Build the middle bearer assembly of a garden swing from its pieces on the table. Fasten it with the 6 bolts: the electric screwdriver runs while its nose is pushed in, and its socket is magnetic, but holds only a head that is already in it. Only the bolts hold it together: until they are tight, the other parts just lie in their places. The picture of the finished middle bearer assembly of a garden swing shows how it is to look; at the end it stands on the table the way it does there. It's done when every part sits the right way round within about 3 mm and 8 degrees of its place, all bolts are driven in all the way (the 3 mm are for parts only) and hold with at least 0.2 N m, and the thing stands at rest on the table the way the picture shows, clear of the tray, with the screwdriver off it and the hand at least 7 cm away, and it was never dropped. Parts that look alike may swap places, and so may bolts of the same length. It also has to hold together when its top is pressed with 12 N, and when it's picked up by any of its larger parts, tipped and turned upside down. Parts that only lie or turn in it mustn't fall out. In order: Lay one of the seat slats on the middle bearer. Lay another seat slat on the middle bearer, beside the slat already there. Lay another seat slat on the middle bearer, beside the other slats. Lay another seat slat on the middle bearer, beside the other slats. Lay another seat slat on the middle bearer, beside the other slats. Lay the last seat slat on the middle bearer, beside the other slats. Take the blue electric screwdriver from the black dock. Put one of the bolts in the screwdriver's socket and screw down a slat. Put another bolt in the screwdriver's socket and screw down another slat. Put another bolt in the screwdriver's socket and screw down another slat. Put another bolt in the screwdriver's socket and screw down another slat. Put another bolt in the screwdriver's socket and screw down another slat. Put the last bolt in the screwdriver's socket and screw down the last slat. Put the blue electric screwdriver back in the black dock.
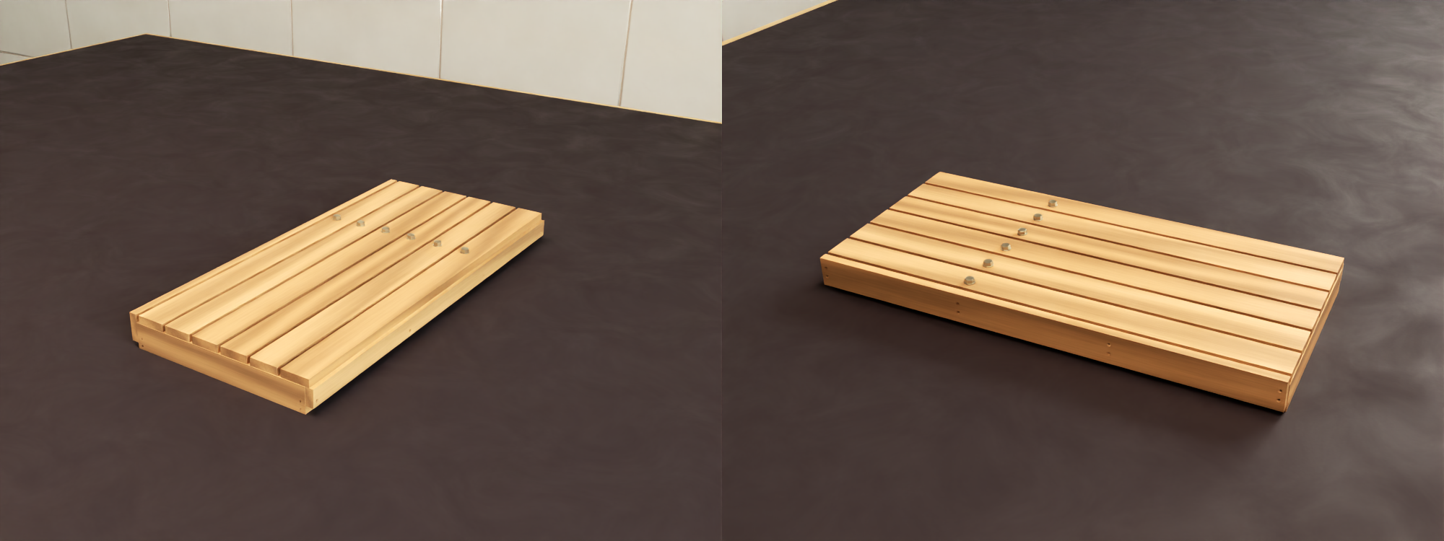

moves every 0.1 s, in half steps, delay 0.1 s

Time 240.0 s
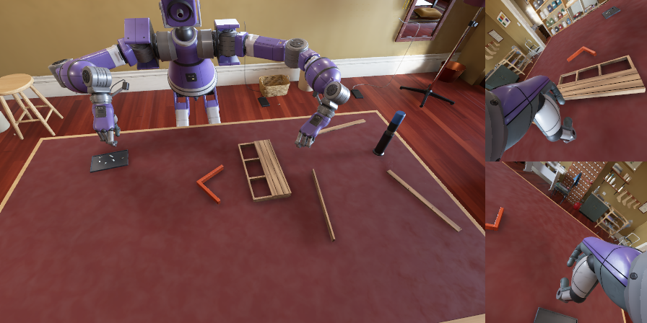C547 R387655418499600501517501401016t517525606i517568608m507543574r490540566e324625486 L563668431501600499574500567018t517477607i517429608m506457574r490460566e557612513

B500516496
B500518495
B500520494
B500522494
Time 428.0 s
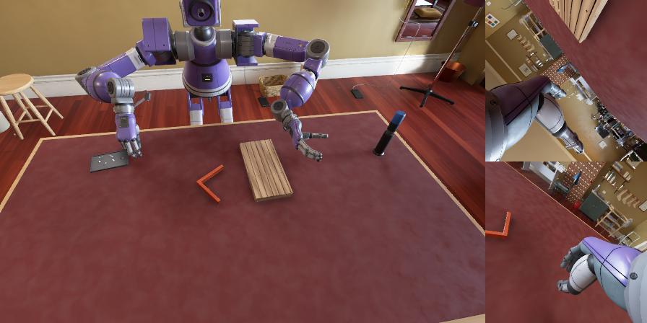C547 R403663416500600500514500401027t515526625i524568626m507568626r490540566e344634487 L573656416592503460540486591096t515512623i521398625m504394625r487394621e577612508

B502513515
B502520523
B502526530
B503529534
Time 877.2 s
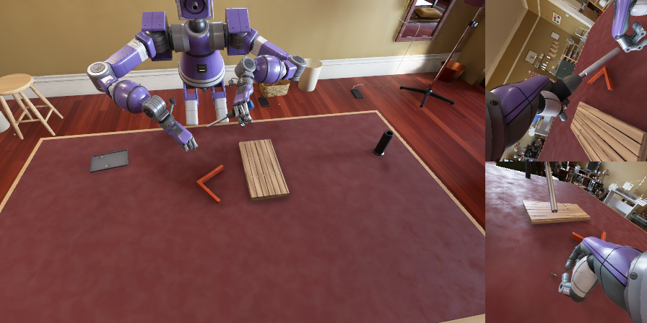C547 R443688448508597521579506439002t517534607i519560608m506543574r490540566e355630490 L505655450533583455540531586000t519432615i522426625m505457621r487439621e561638533

R498512500475486510500 Le502494500
R500510500481490507500
R500508500488494505500
hold
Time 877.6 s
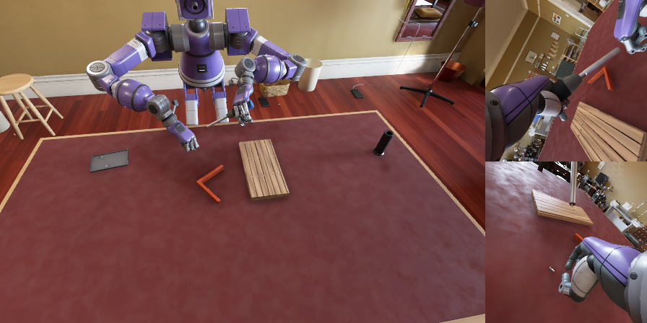C547 R443691447500600502584501446002t517534607i519560608m506543574r490540566e355629490 L505654450533583455540531586000t519432615i522426625m505457621r487439621e561637533

R500500500498500500500
hold
hold
hold
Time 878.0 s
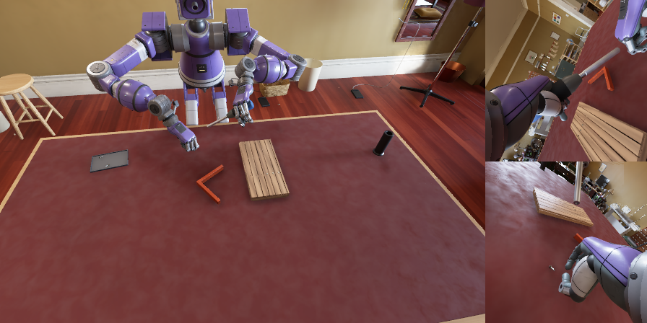C547 R443691447499600500585501447002t517534607i519560608m506543574r490540566e355630490 L505655450533583455540531586000t519432615i522426625m505457621r487439621e561637533

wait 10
R502500502
R506506506500498500500
R515512513
R519518517500498500500
R519522517
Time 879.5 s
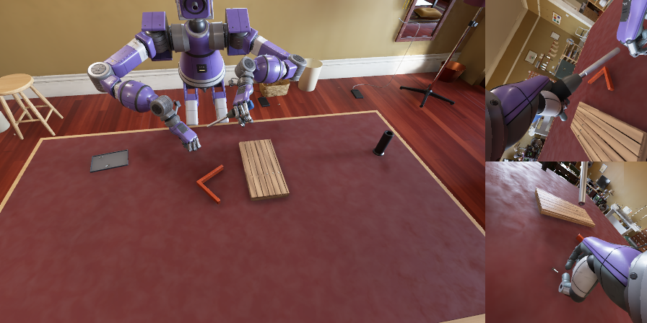C547 R445693449499600500585500448002t517534607i519560608m506543574r490540566e356631489 L505655450533583455540531586000t519432615i522426625m505457621r487439621e561637533

R513522511
R506522506
R500518500
R498514500
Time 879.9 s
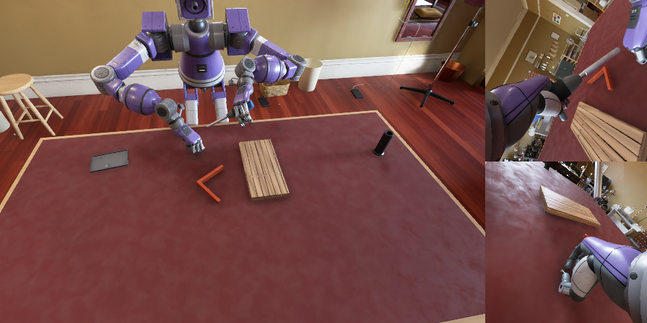C547 R447698451499600500586501448002t517534607i519560608m506543574r490540566e358634489 L505655450533583455540531586000t519432615i522426625m505457621r487439621e561637533

R500510500
R500508498
R500508500i499500501
R498508500
hold
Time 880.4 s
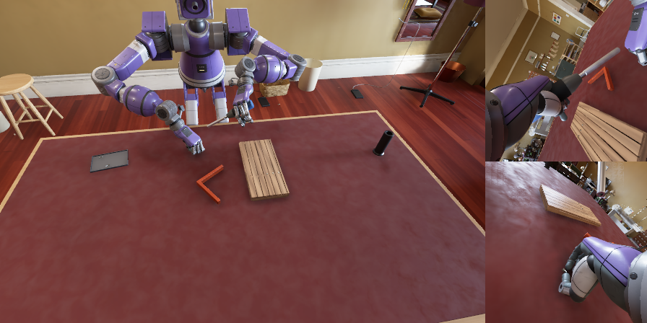C547 R447699451500600500586500448001t517534606i519559607m506543574r490540566e358635489 L505654450533583455540531586000t519432615i522426625m505457621r487439621e561637533

Rt500501500i499500501
Ri500499500 Lt504475480
Rt501504498i501497499m500501498r500500498
Rt501506497i501495498m501500497r500500497
Rm501500497r500500497
Rt500503499m500500497r500500497
Rt500502500m500500497r500500497
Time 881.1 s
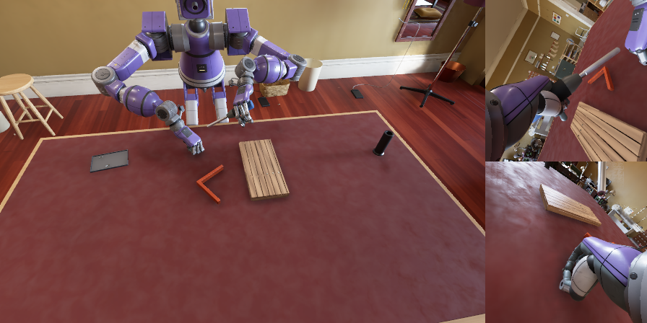C547 R447700451500600500586500448000t518539604i519555605m507543571r490540563e358635489 L505655450533583455540531586000t519432615i522426625m505457621r487439621e561637533

Rm500500497r500500497
Ri500498501m500500497r500500497
Rt500501500i500499501m500500497r500501497 Lt503475480
Rt500500501i500500502m500500497
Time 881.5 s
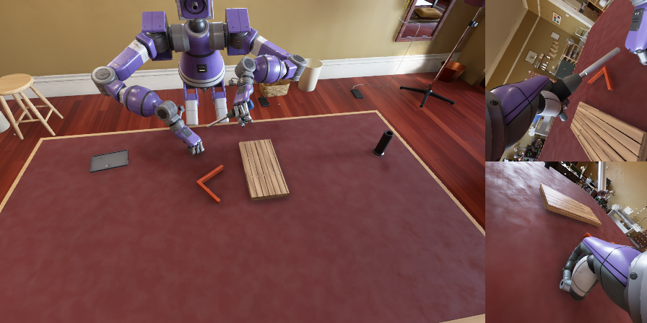C547 R447700451500600500586500448000t518540604i519555605m507543567r490540559e358635489 L505655450533583455540531586000t519432615i522426625m505457621r487439621e561637533

Rm500501499r500502499
Rt500501500i500500501m500501501r500501501
Rt500503498i500498499m500501501r500501501
R500508502t500504498i500497499m500501499r499500499
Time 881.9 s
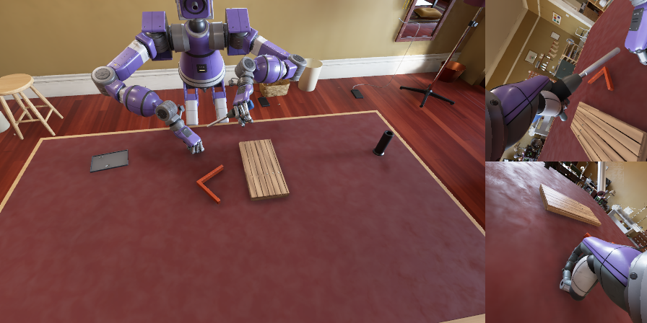C547 R447700451500600500586500448000t518540605i519554606m507544565r490542558e358635489 L505655450533583455540531586000t519432615i522426625m505457621r487439621e561637533

Ri500496499
Rm500500498r500501498
hold
hold
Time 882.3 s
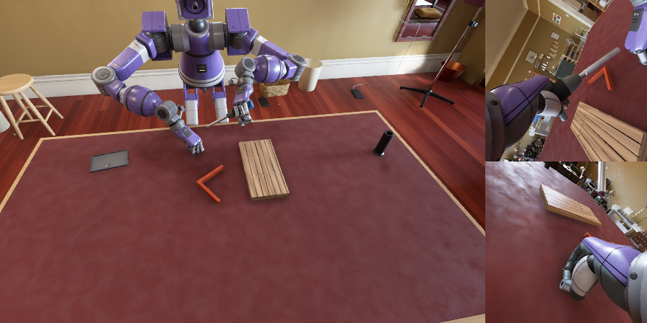C547 R447700451500600500586500448000t518540605i519554605m507545564r490543556e358635489 L505655450533583455540531586000t519432615i522426625m505457621r487439621e561637533

R498504502
R498502504
R498498504t501505498
R500494502
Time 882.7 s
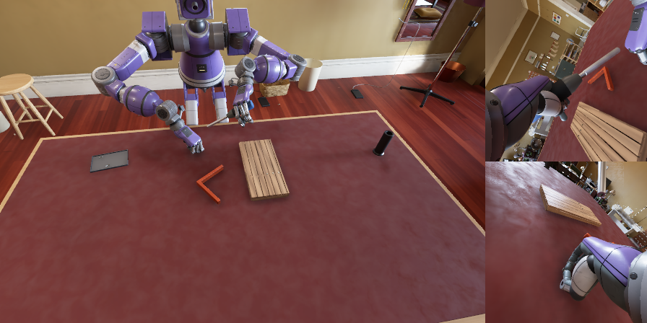C547 R447700451500600500586500448000t518540605i519554606m507545563r490543556e358635489 L505655450533583455540531586000t519432615i522426625m505457621r487439621e561637533

R500486500
R500480500i501496498
R500476500t500504498
R500478500500498500500
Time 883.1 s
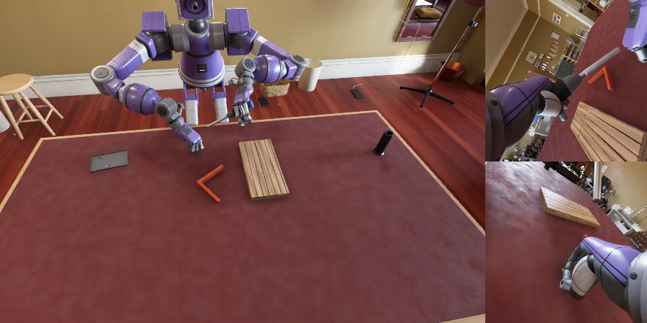C547 R447696451499600500586501448000t518541605i519554607m507545563r490543556e358634489 L505655450533583455540531586000t519432615i522426625m505457621r487439621e561637533

R500488500
hold
hold
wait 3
R498492500500504498500
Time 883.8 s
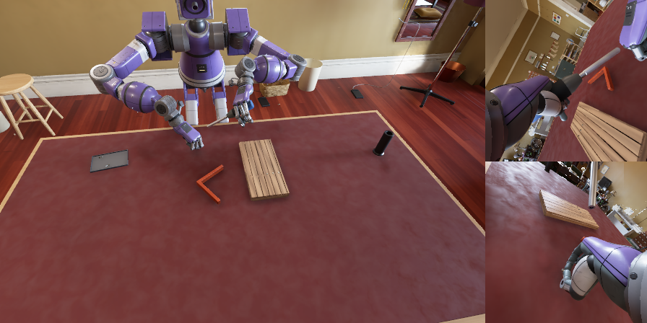C547 R447694451499600500586501449000t518541605i519554607m507545563r490543556e358633489 L505655450533583455540531586000t519432615i522426625m505457621r487439621e561637533

R492480499502510494500
R484478497501516488500
R478482498503524482500
R476484498504528478500i500495498e462500529
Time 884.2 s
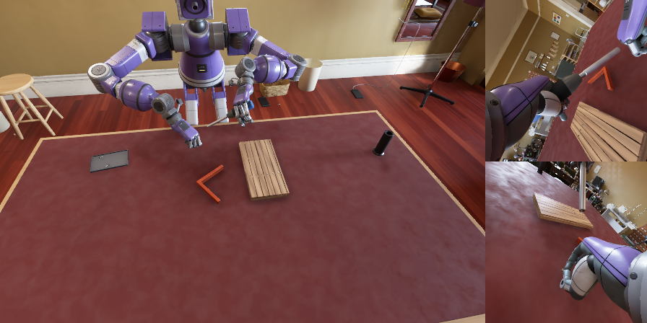C547 R446691451504600500582497443000t518541605i519554607m507545563r490543556e354632491 L505655450533583455540531586000t519432615i522426625m505457621r487439621e561637533

R476486496504528478500
R476488496506528477500
R476488496508528477500
R478488496508528477500
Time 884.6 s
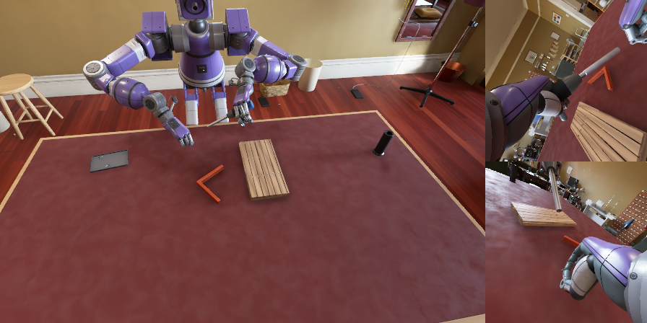C547 R441688450521598502567487427000t518541605i519553607m507545563r490543556e347633498 L505655450533583455540531586000t519432615i522426625m505457621r487439621e561638533

R480488497508526477500i501496497
R480488497510526477500
R478490496512526479500
R478490496514526479500
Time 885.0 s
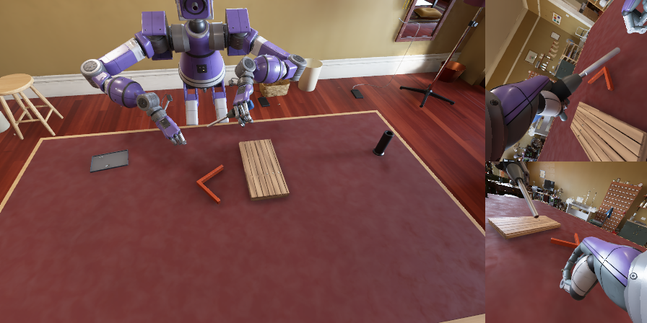C547 R437685449538592502547483414000t518541605i519553607m507545563r490543556e341634504 L505655450533583455540531586000t519432615i522426625m505457621r487439621e561637533

R478488498514524479500
R478488498514524477500
R478488498516524477500
R480488497516522479500
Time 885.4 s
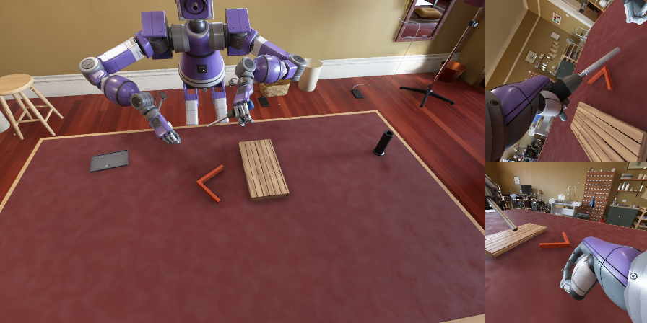C547 R432682449554584503527487405000t518541605i519553607m507545563r490543556e337634510 L505655450533583455540531586000t519432615i522426625m505457621r487439621e561638533

R480488497517522481500
R490488499515518485500i501495497
R502488500509510489500t500504498
R506492502504504496500
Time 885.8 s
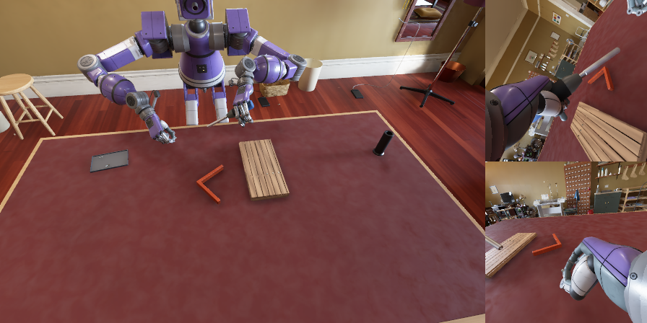C547 R429679448566575504510496401000t518541605i519553607m507545563r490543556e334634514 L505655450533583455540531586000t519432615i522426625m505457621r487439621e561638533

R504496500
hold
R500500500500500500500
hold
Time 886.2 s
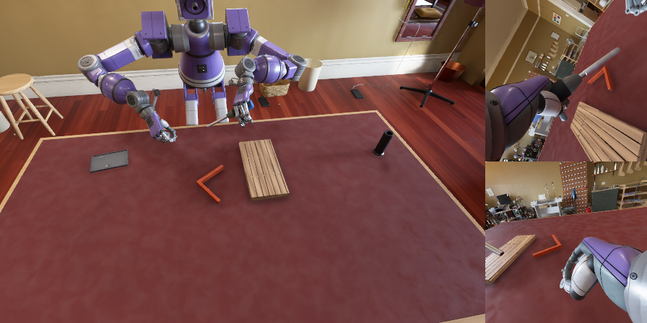C547 R430678448568574504508498400000t518541605i519553607m507545563r490543556e334634513 L505655450533583455540531586000t519432615i522426625m505457621r487439621e561638533

L496500500
L486502497
L471504494
L451508492500500500500
L435514489
